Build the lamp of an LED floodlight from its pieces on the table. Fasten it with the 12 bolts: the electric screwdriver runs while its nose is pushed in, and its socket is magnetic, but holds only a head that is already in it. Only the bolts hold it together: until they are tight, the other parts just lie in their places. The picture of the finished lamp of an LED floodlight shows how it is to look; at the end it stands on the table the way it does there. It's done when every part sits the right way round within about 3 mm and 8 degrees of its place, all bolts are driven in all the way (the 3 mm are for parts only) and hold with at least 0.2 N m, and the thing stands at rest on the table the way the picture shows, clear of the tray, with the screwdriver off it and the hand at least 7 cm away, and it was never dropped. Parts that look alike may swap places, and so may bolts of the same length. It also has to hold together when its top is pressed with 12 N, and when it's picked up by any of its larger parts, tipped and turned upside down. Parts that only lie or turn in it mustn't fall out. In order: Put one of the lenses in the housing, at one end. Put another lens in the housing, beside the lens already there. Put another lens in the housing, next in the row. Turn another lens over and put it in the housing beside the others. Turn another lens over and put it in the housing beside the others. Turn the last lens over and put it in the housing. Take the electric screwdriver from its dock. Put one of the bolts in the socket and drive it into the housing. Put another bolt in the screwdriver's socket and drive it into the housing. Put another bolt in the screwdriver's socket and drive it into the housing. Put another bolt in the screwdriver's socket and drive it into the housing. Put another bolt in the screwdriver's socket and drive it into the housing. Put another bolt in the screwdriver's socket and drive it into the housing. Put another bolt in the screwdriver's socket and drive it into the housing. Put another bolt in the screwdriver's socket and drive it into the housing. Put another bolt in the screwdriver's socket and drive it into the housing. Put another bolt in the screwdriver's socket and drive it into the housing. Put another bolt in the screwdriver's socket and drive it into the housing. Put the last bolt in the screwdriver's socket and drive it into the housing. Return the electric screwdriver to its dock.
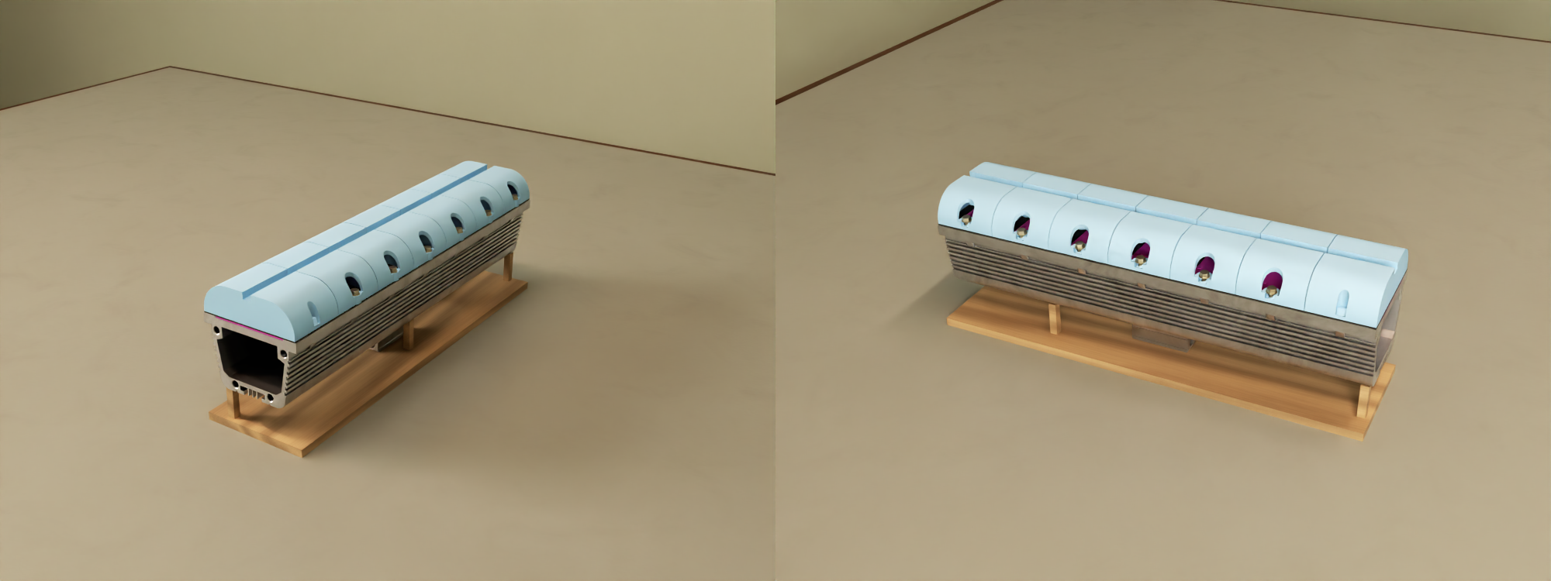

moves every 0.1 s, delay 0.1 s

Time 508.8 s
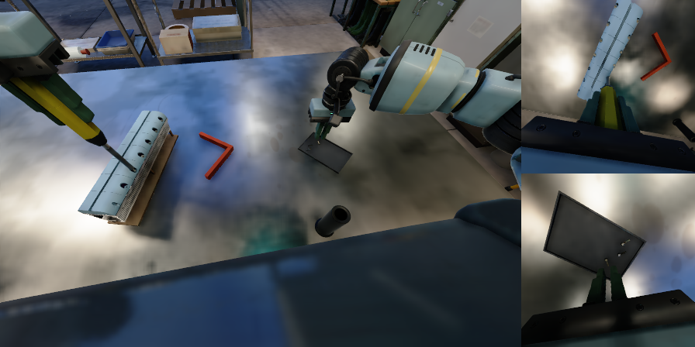C559 R551609348500600500400500500010e608545297 L424552306501600500599499516029e375516249

hold
R500500500
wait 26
R500501499 L500500500
R500503497500497500500 L500502500
R500504495500495500500 L500504500
R500505494500496500500 L501504500
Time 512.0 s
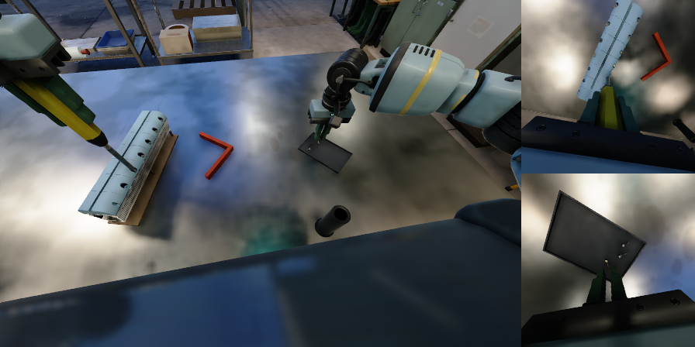C559 R551610347500600500400500497010e608545297 L424553306501600500599499516029e374517249

R500506495500497500500 L501504500
R500506498 L500505500
R500505501 L500506500
R499504501 L500506500
R499503500
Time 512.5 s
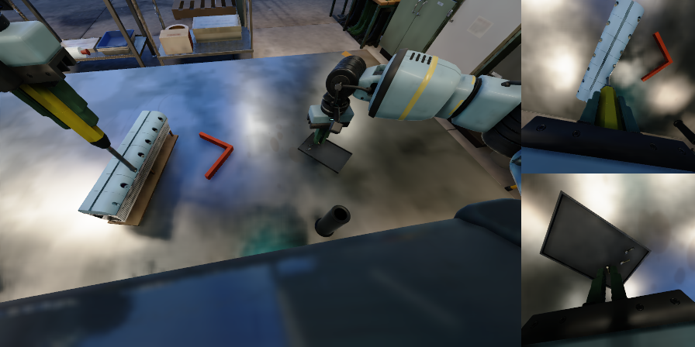C559 R551613346500600500400500493010e609546297 L424555306501600500599499516029e374517250

hold
R499502500500500500496
hold
R500502500500500500497
L500503500
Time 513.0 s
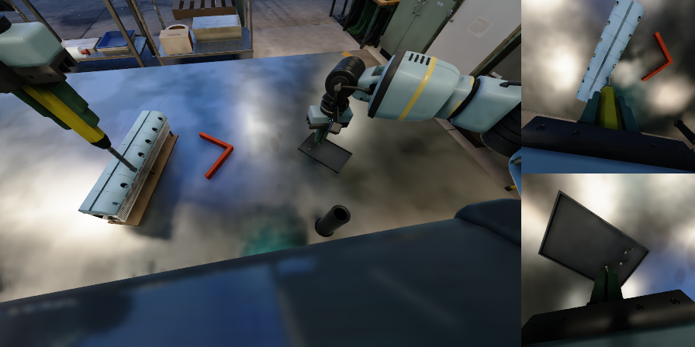C559 R550613346500600501400500493002e608547297 L424555306501600500599499516029e374518250

hold
R500502500500500500497
L500504500
hold
hold
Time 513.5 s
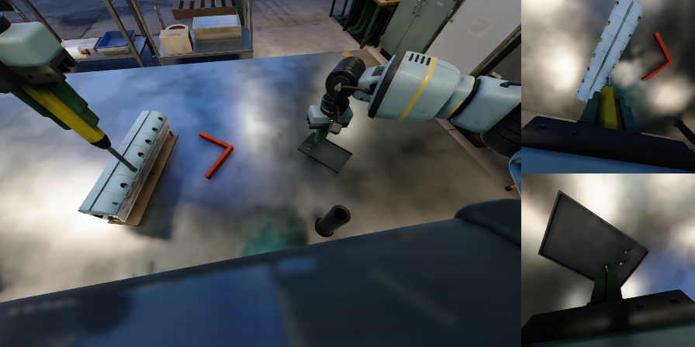C559 R550613346500600501400500493002e609547297 L424555306501600500599499516029e374518250

L500504500
hold
hold
L499504501
hold
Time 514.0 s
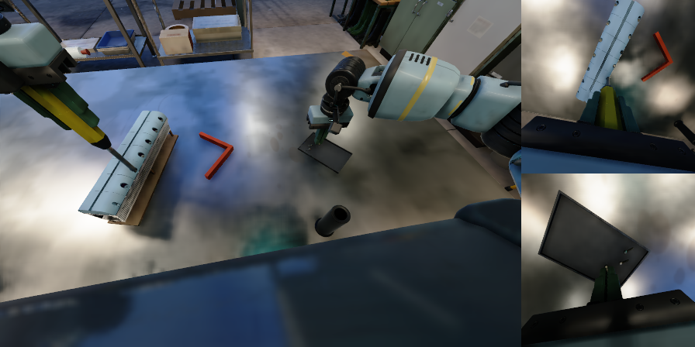C559 R550613346500600501400500493002e609547297 L424555306501600500599499516029e374518250

L500504500
L500504500
L500504500
hold
hold
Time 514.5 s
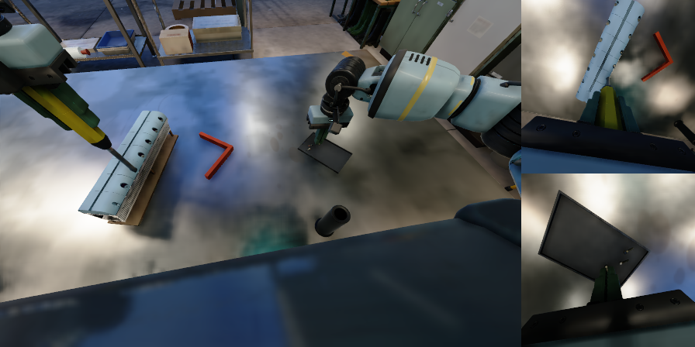C559 R550613346500600501400500493002e609547297 L424555306501600500599499516029e374518250

L500504500
hold
L500504500
hold
hold
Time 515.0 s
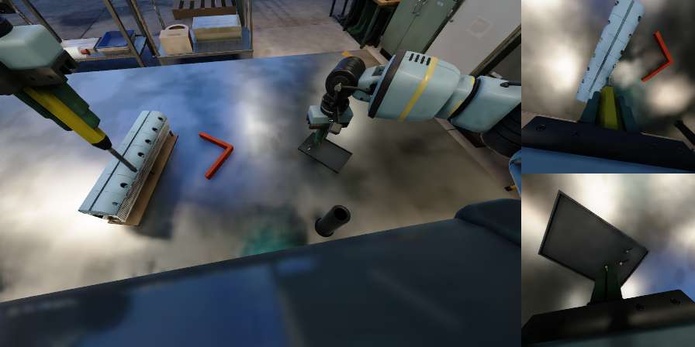C559 R550613346500600501400500493002e609547297 L424555306501600500599499516029e374518250

hold
L501503500
hold
L501504501
L500504501
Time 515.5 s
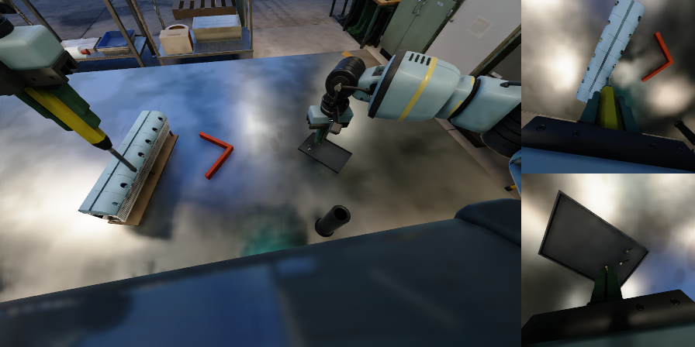C559 R550613346500600501400500493002e609547297 L424556306501600500599499516029e374518250

hold
hold
L500504500
hold
hold
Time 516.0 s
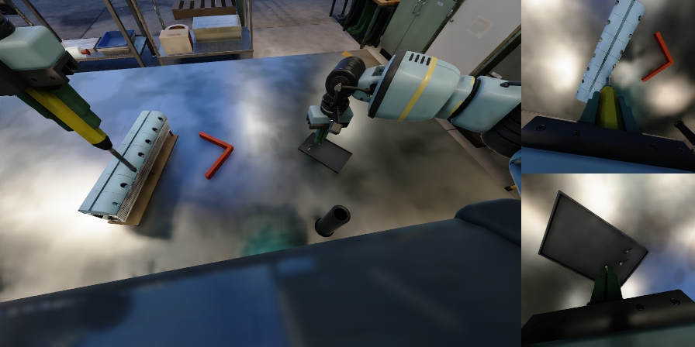C559 R550613346500600501400500493002e609547297 L424556306501600500599499516029e374518250

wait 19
R500500500 L500502500
R500497501 L500499500
R497492500499501501500 L500493500
R491486498499503504500 L501486500
R481482494498508508500 L502477500
R469482491496513512500 L505475502e507486503
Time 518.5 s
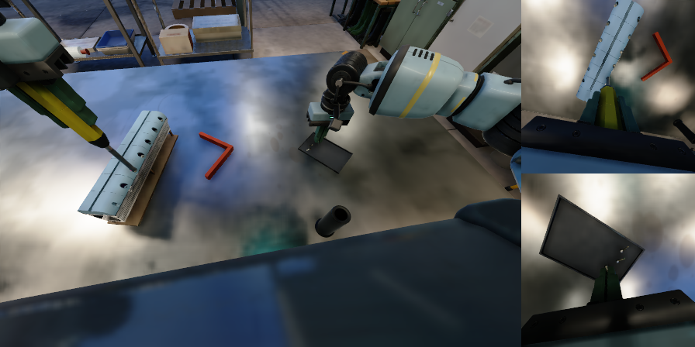C559 R549610346497600500400497495002e609546297 L424553306501600500599499516029e375517250

R458485488493518516500 L511476507
R451487486491521519500e496504502 L519477514
R448486486490522521500 L527479520
R448484488488522521500 L533481524
R448485487486521520500 L536484526
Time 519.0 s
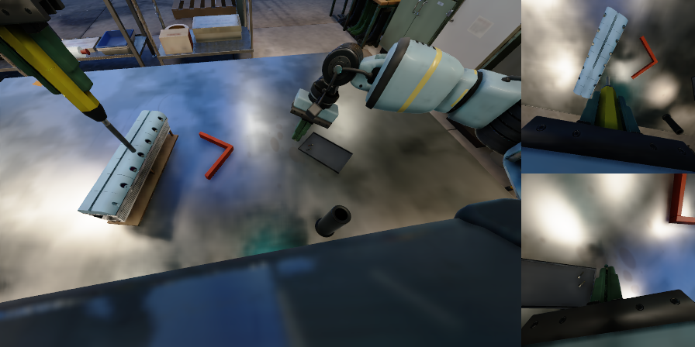C559 R526601339466594493410470531002e607547298 L432540311501600499599499516029e383509257

R449486486485520520500 L536488525e536487524
R450486485483519520500 L532492521
R449485486481518520500 L526495516
R449484487480517520500e486517502 L516499511
R449484487479516520500 L507501506
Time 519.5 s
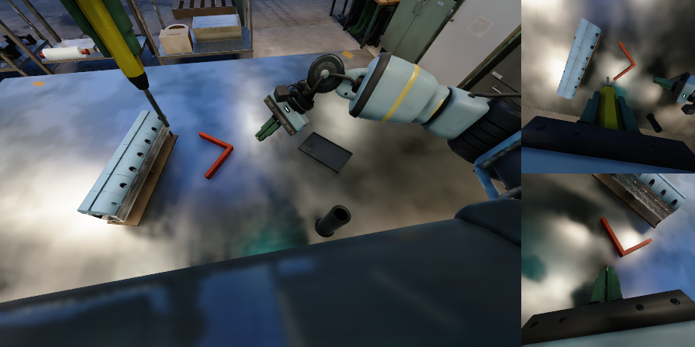C559 R497592332431571487443458571002e601555299 L450534323501600499599499516029e401504269

R449483488477514519500 L502501502
R449483489476512519500
R449482490477510518500 L500500500
R451483489478508517500
R457487489481506514500e471520500
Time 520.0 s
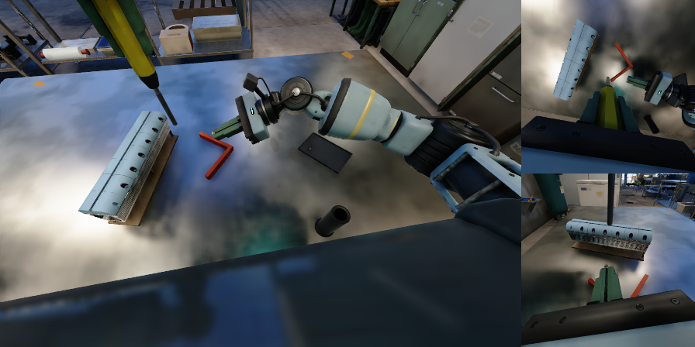C559 R469583326408536484476481595002e589568300 L452536325501600500599499516029e403504270

R465493491486504510500
R477497493492503506500
R488500496
R495501498
hold
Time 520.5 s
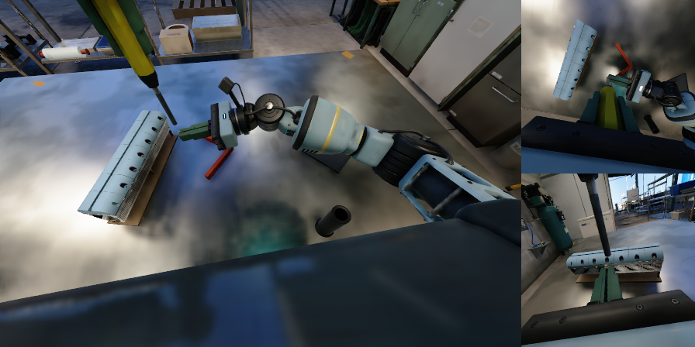C559 R453579322402516485485499599002e577575300 L452535325501600500599499516029e403504270

hold
hold
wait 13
L500500498
L501503496
L501505495
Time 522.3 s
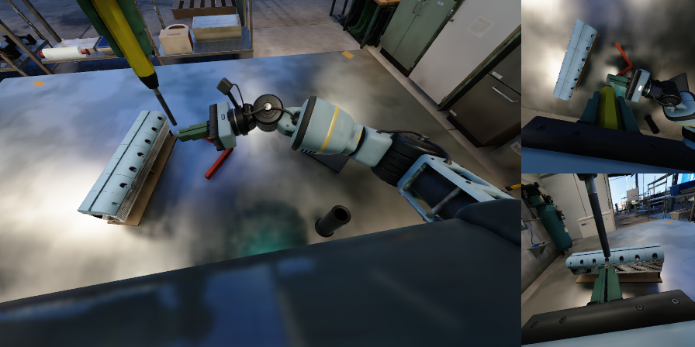C559 R453579322403517485485499599002e577575300 L452536324501600500599499516029e403504270

L500506496
L500507498
R500499500 L500506499
L500505500
L500505500
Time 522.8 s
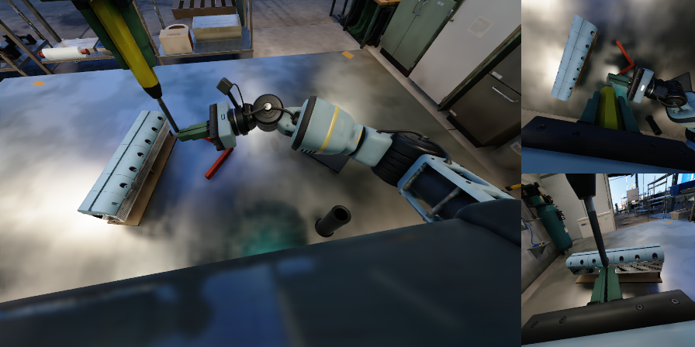C559 R453579322403517485485499599002e577575300 L452539323501600500599499516029e401506270

L500505500
L500505500
L500504500
R500497500 L500505500
L500505500
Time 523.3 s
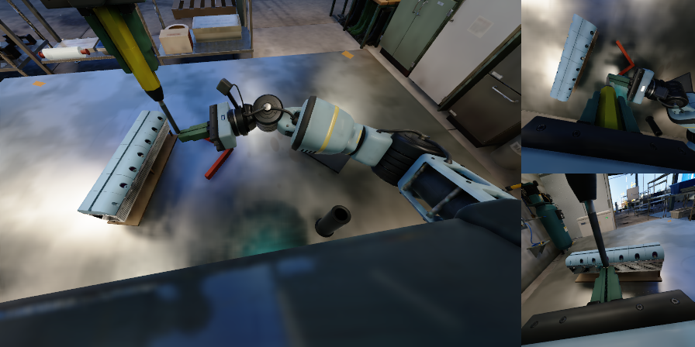C559 R453580322403518485485499599002e577575300 L452541323501600500599499516029e400507270

L500505499
hold
L500502500
L500501500
L501499499
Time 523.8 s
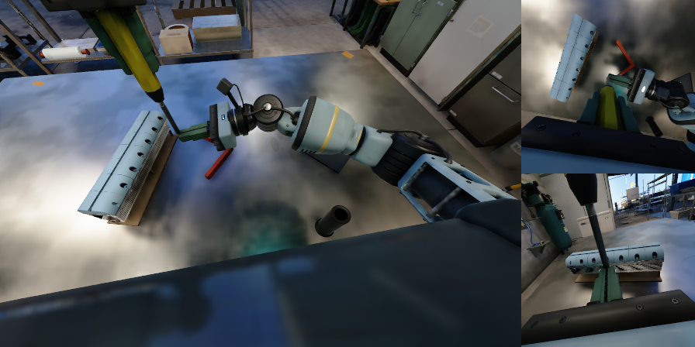C559 R453580322403517485485499599002e577575300 L452541323501600500599499516029e400507270

L501498499
Le500497499
hold
hold
hold
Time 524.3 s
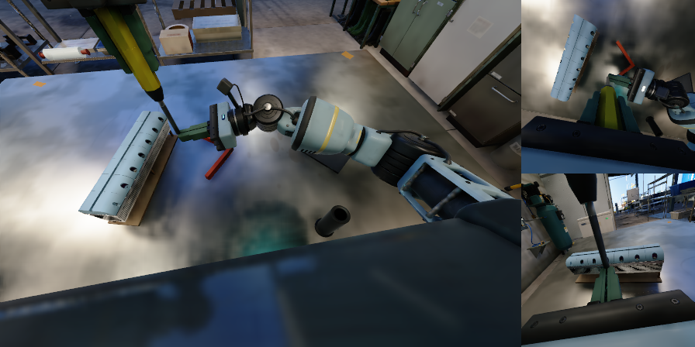C559 R453580322403517485485499599001e577575300 L452541323501600500599499516029e400506270

hold
hold
hold
hold
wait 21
R500499500500500501519
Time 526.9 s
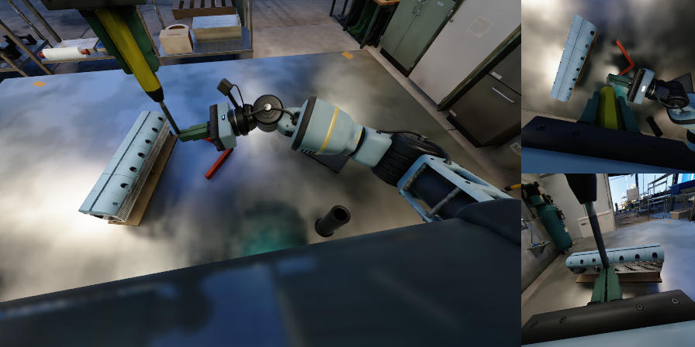C559 R453580322403517485485499599001e577575300 L452541323501600500599499516029e400507270

hold
hold
hold
hold
R502501500 L498498499
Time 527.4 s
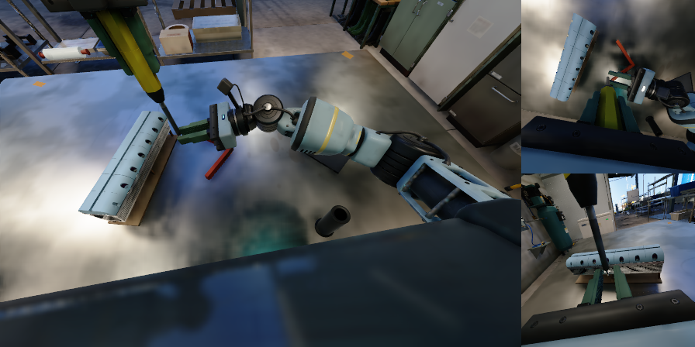C559 R453580322402516485485499599020e577575300 L452541323501600499599499516029e400507270

R506500501499500499500 L496497499
R513500502497501497500 L491496497
R521500503493502494500 L483496493
R528501504487504489500 L473498488
R533502505481506484500 L464500484
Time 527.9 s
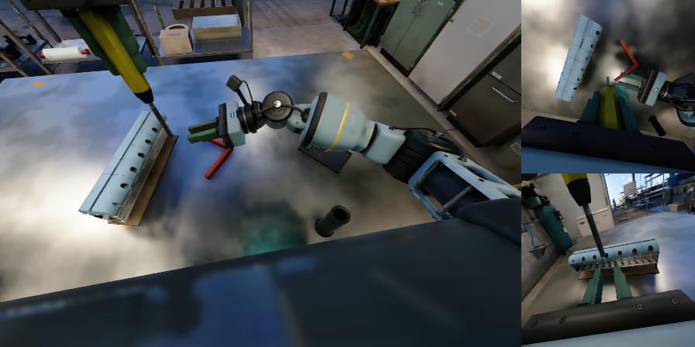C559 R460580323403521486487508599020e582573300 L446540321501600500599499516029e397507268

R538503505476509479500 L458502482e469506474
R542503505474511477500 L455503481
R545502505474514476500 L455503480
R545503506474517476500 L457504480
R544505507475519476500e516455495 L464506483e478508474
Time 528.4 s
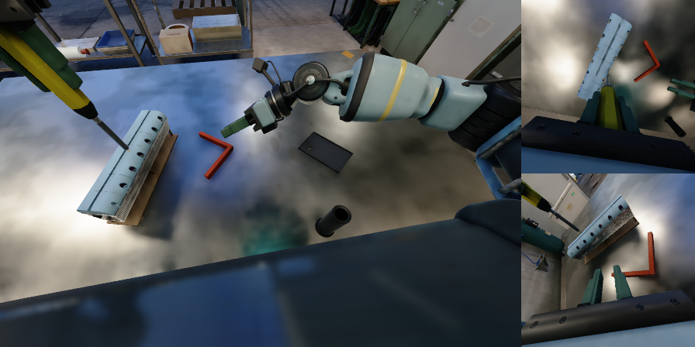C559 R482580326415552489520551584020e598548302 L423542311501600500599499516029e380511254

R543507508477521476500 L472507487
R543506508479523477500 L482506493
R545506507480524477500 L491504498
R545505507482526477500 L498502500
R544506507484527477500 L500500500
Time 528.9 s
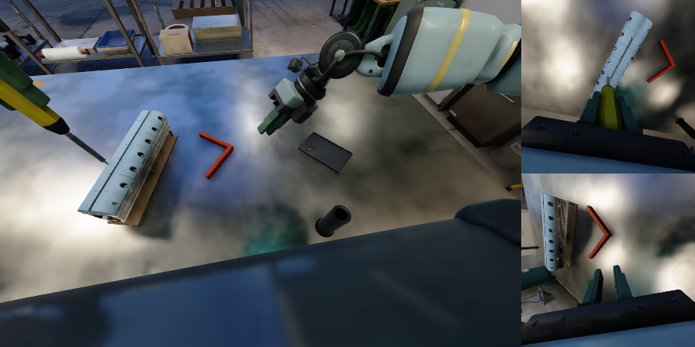C559 R506584330440580492572558539020e605528298 L412545306501600500599499516029e372515245

R541509505486529478500e499472494
R538514504488530478500
R534521504491531478500
R530529503494532479500e491498504
R526531503496531481500e492510507
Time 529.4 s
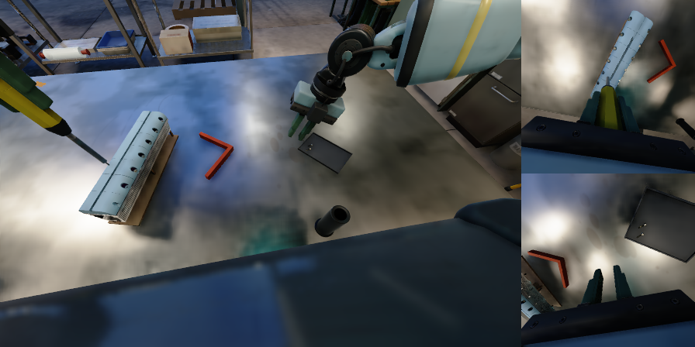C559 R527593332473596497594526479020e605516295 L412546306501600500599499516029e372516245

R526532504497529482500e491511508
R522528504499524485500e491512507
R515523502500517490500 Le500500500
R509516501500510494500e496508504
R502508501
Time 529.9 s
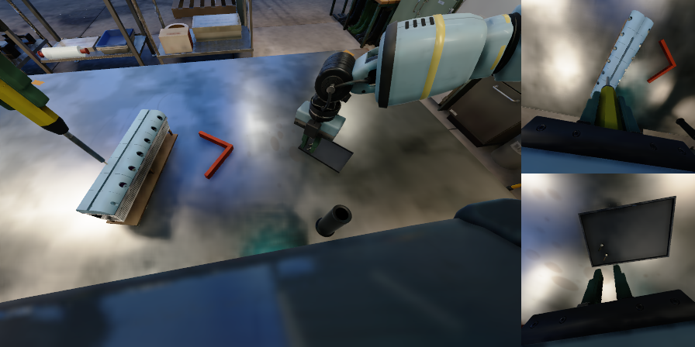C559 R539606334499600500579501439020e601520299 L412545306501600500599499516029e372516245

R501507499500501499500
hold
hold
hold
hold
hold
